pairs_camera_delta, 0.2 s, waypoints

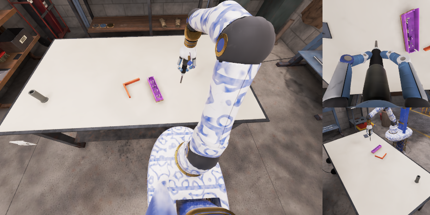R 135 -232 693, -1 46 89, -84 -48 24, 23, tips 0 -19 146, 17 9 146, -17 10 146. Base. Camera 700, 0 -48 -88

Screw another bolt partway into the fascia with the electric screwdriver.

position x=+19 y=+3 z=-2 rotation rx=-0.4 ry=+5.1 rz=+7.8 grip=-15 thumb thumb_x=-1 thumb_y=+23 thumb_z=-13 index index_x=-25 index_y=-15 index_z=-16 middle middle_x=+28 middle_y=-20 middle_z=-21 | base forward=+0 left=+0 turn_left=+0.0
